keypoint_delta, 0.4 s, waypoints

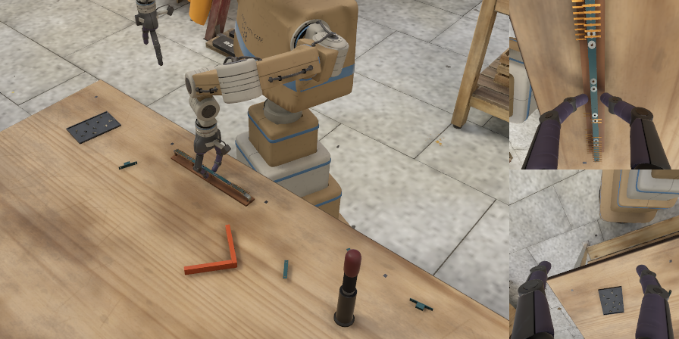R -347 1006 1704, 0 100 0, 44 0 -90, 126, tips 0 -74 146, 0 74 147. L -144 1148 1269, 0 100 1, -66 1 -75, 18, tips 0 18 146, 0 -17 146. Base. Camera 1178, -1 67 74, 100 1 0

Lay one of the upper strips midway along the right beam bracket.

R500500500500500499500500499i500500500 L500497500495501494504500505t500503500i500496500 B500500500
